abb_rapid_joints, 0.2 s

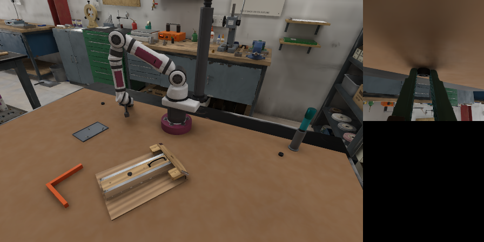R joints 68 53 128 -116 61 165, -59 -358 16, -68 -40 -62, 50 -86 0, 21. Camera 785 337 599, -78 -30 -55, -39 92 4
MoveAbsJ [68.0,53.2,127.9,-115.6,60.8,165.0], vmax, fine, tool0;
g_MoveTo 20.7;

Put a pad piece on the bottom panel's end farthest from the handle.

MoveAbsJ [68.2,48.9,129.3,-112.9,59.2,161.6], vmax, fine, tool0;
g_MoveTo 15.1;
